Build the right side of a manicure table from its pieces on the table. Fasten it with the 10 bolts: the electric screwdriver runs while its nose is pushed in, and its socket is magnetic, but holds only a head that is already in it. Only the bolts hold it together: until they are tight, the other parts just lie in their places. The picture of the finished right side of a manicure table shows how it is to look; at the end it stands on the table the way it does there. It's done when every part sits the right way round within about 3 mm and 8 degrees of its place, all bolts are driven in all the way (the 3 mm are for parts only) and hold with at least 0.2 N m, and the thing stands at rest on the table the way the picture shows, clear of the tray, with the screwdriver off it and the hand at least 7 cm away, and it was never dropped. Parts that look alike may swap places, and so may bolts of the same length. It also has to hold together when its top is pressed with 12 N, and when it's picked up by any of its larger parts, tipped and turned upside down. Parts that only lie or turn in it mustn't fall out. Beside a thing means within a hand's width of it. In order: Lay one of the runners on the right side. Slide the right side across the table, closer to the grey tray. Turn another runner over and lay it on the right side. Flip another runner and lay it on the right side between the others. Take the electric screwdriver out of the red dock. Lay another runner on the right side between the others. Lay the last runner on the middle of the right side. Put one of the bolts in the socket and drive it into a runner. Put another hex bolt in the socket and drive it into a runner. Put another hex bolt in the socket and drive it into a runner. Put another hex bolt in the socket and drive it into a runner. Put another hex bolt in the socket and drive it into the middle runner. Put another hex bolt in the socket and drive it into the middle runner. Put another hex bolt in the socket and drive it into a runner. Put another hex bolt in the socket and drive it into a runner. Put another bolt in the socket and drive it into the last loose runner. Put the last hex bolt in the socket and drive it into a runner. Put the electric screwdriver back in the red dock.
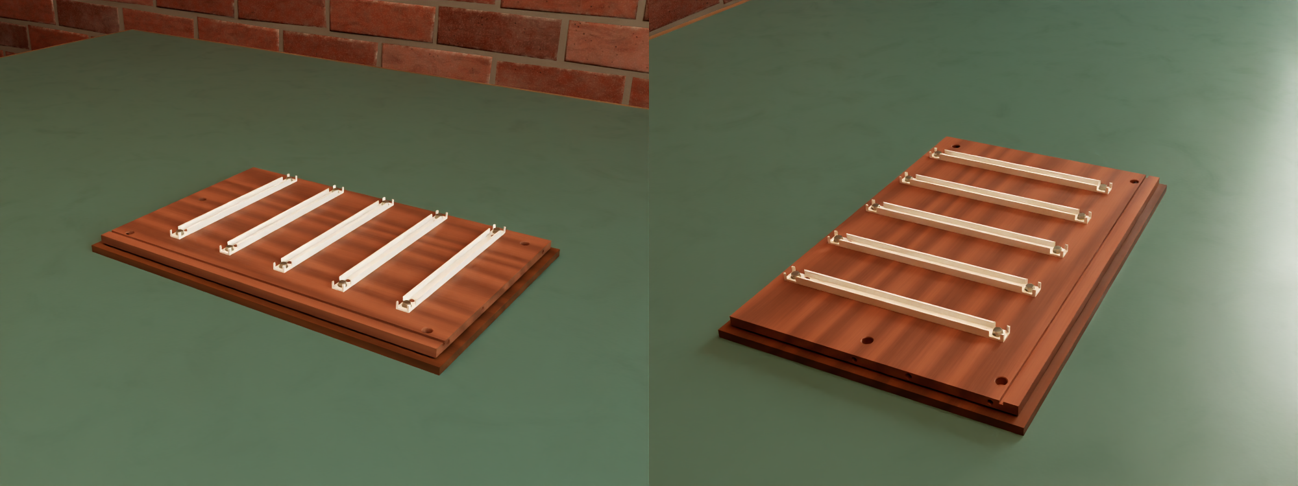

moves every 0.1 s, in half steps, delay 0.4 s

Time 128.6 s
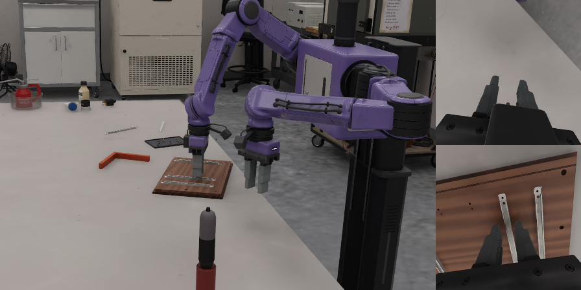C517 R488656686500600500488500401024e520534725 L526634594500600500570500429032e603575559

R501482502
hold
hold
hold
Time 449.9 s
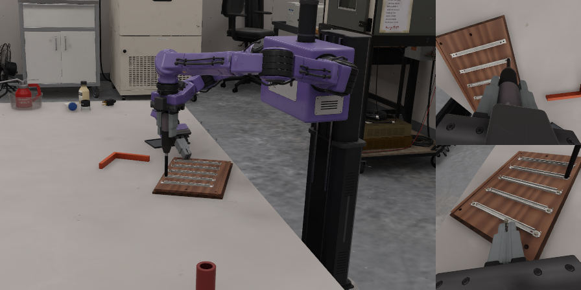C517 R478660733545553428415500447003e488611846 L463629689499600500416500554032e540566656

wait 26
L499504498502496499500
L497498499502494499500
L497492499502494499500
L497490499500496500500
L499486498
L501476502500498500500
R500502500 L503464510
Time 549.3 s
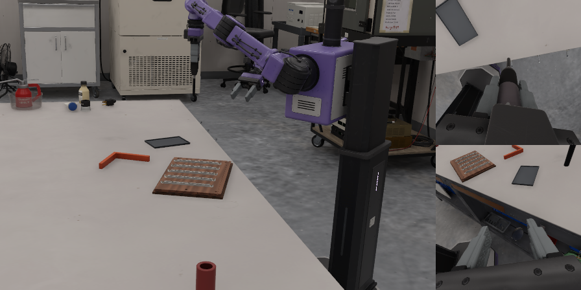C517 R532633855448553433421500562059e643584893 L485596852500600500519500598032e512556773

R487498492500496500500 L487498485500498500500 B488501427
R485500492500496500500 L483498486500496500500 B488501432
R482500491500496500500 L480496483500494500500 B489501436
R481500491500496500500 L478496482 B490501441
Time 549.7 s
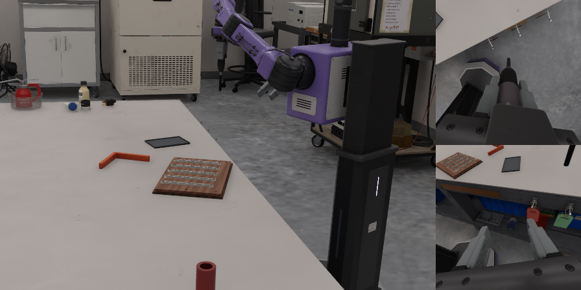C517 R559633866434553447437500578059e675584879 L512595874500600500541500591032e519555791

R479500492500494500500 L476498482500494500500 B491501446
R476500491502494499500 L474498483499494498500 B492501451
R474500491502494499500 L471498482499494498500 B493501457
R472498492500494500500 L469498482500494500500 B494501463
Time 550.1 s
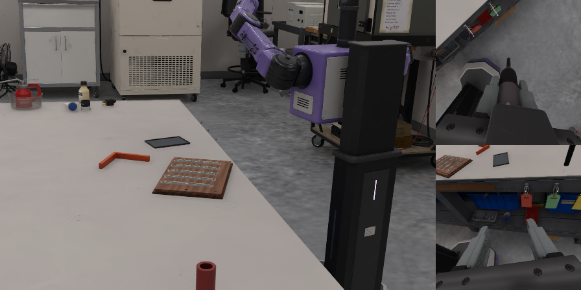C517 R580633870426553459451500587059e697584862 L536595885500600500556500583032e526554802

R470498492500494500500 L465498482500494500500 B495501470
R468500491500492500500 L463498482500492500500 B496501476
R469500493500492500500 L461498481500492500500 B497501482
R469500493500492500500 L462498480500492500500 B498501489
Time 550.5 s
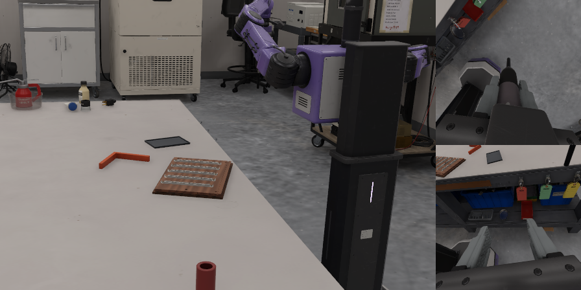C517 R593633870423553466460500592059e707584851 L550595889500600500563500577032e529554809

R469500493500494500500 L462498480500492500500
R469500493500494500500 L463498482500492500500 B496501502
R468500491500494500500e473508513 L465498482500494500500 B489501506
R472498490500492500500 L469496480500494500500e469498482 B481500512
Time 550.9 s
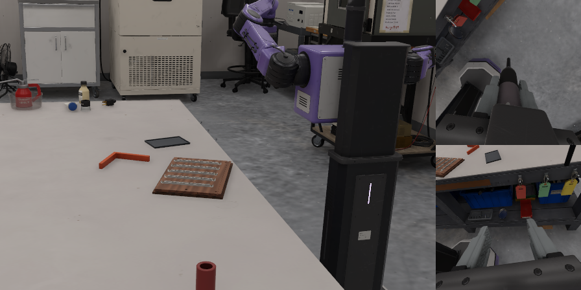C517 R594633869422553467461500592059e708584847 L552596889500600500564500577032e527553809

R473496487e474508512 L469492476500494500500 B473500520
R471494486503492501500 L464490473500492500500 B465500526
R469500487502494499500 L464498473500492500500 B457499530
R471496488501494502500 L469496476500494500500 B451499535
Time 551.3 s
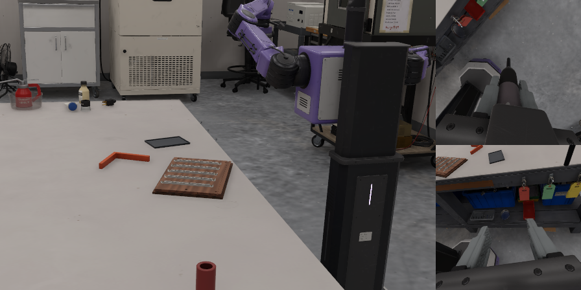C517 R589634864424553463456501590059e704584846 L546596882500600500561500580032e523553801

R477498488500494500500 L474494479500494500500 B445498537
R482498491 L481496481500496500500 B440498539
R486498490500496500500 L484496484500496500500 B435497542
R489498491 L487496485500496500500 B431497544
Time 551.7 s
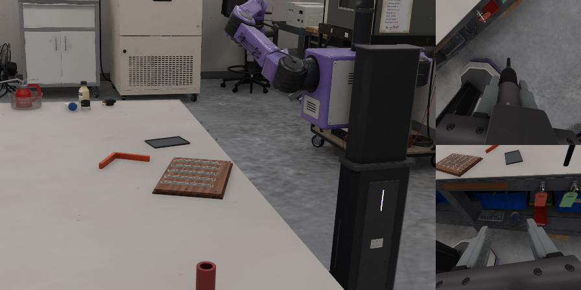C517 R581633843429553455446500584059e696585837 L536596856500600500551500586032e519552774

R489498493500498500500 L488496487 B428496546
R494498494 L495496489 B427496546
R496498495501498502500 L498496494 B426496545
R502498499 L502498499 B426496543
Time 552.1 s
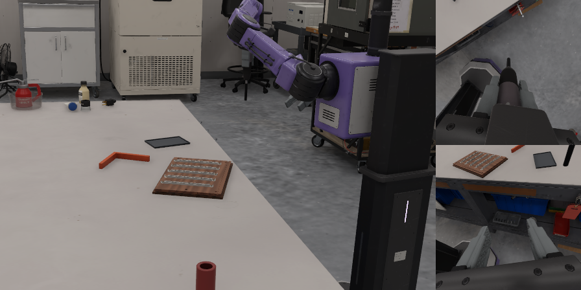C517 R576633811436553445435500576059e691585820 L529596818500600500539500592032e523552735

R505500503 L505496503 B427496542
L506496505 B429496541
R506500505500502500500 L507498508 B432497538
R508500506 L507498510500502500500 B435497536
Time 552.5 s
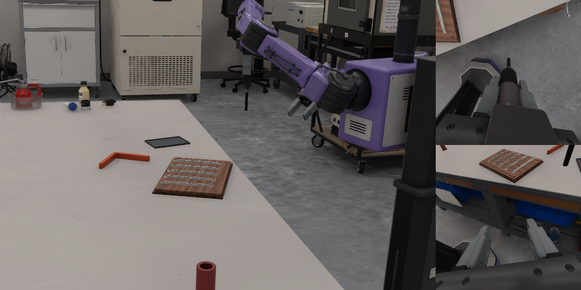C517 R577633775444553436425500566059e689585800 L530596774500600500525500597032e535552691

R512500511500504500500 L510500513 B440497533
R512500511 L511498515501504502500 B445497531
R510500513500504500500 L510498518 B452498525
R511500515 L511500522500504500500 B459498521
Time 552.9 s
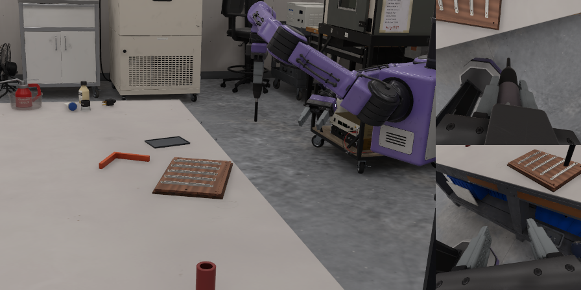C517 R584633743451553431418500558059e693585781 L538595737500600500514500599032e552552656

R514502517500504500500 L512500526500504500500 B466499518
R514502517500504500500 L512500526500506500500 B473499514
R514502517500504500500 L512500526 B481499509
R514500517500504500500 L512498526500504500500 B490499506
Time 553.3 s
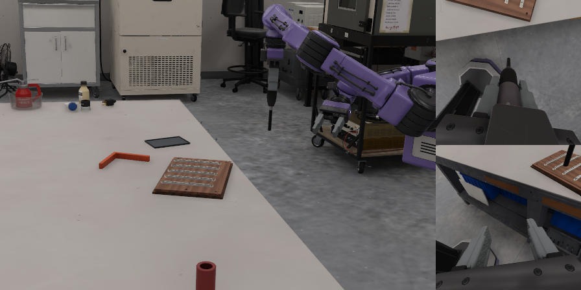C517 R593633722456553428415500552059e699585768 L547595713500600501507499600032e567552633

R512500517499504498500 L512500526500504500500
R510502518499504498500 L509500522500504500500
R507502510 L507500515
R507500502500502500500e511508501 L504496505500502500500
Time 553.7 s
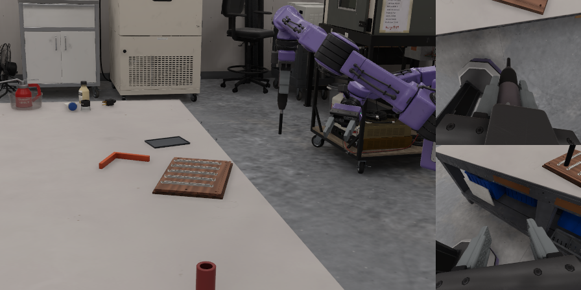C517 R600633716456553428414499552059e705584763 L554595707500600501507499600032e575553627

R504498499 Le501498504
Re504506501 L502496499
R501496502 L503496503
R503502501
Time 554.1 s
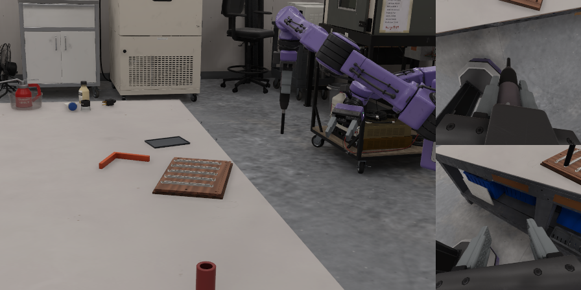C517 R601633718455553428415500553059e707584763 L554596710500600501509500600032e577553630

L503498503
R503498501
hold
hold
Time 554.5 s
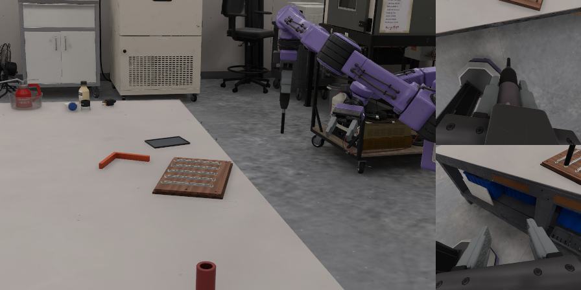C517 R601633718455553428415500553059e707585763 L554596710500600500509500600032e577553630

B500500500
hold
R499500498 L499498496 B503500504
R493500492500498500500 L495498489500498500500 B509500513
R482500483500494500500 L483498474500494500500 B516500527
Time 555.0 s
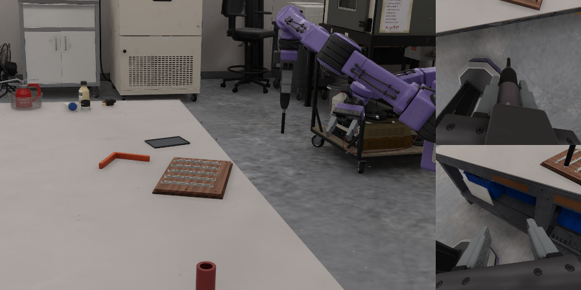C517 R601633718455553428415500553059e707585763 L555595710500600500509500600032e577553630

R468502470500490500500 L472500456500490500500 B524501541
R460502460500488500500 L464500438499488498500 B531502553
R462502451500486500500 L466500431499486498500 B537502563
R469500453500486500500 L473500433499486498500 B542503570
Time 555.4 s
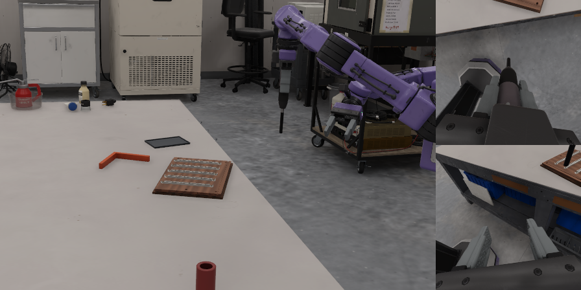C517 R596632717457553427413500550059e700585766 L550595708499600500505500600032e574553628

R475500460500488500500 L484498442500488500500 B547504577
R480500464500490500500e462508480 L490498449500490500500 B551505583
R486500469500492500500 L493500456500492500500 B553505585
R492500475 L496498466 B555506586
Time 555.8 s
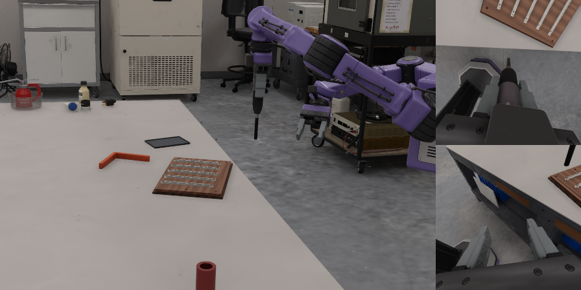C517 R568633703476553419404500529059e660585771 L525595683500600500482500598032e563552609

R497498484 L500496481500496500500 B555506585
B554506582
R501498504 L502498506500502500500 B551505576
R504498511500502500500 L500498515 B548505570
